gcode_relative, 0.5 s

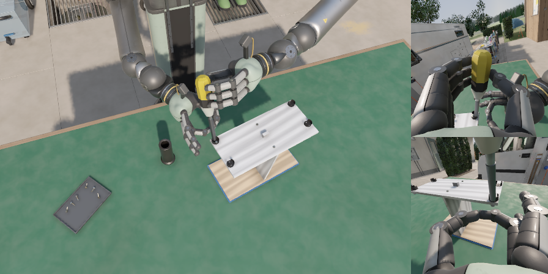R 488 -63 948, 85 50 -13, 51 -86 -1, 0, tips 0 -8 128, 23 78 145, 0 4 130, -23 77 145. L 468 -78 1095, 25 -97 4, -89 -25 -38, 27, tips 0 24 145, 23 -20 146, 0 -20 146, -23 -20 147. Base. Camera 863 -233 1634, -46 18 -87, 33 94 2

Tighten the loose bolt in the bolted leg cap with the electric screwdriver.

T1 G91 G1 X0.2 Y0.1 Z-0.3
T2 G91 G1 X14.7 Y2.7 Z11.3 A-1.0 B5.3 C-0.4 S12.1
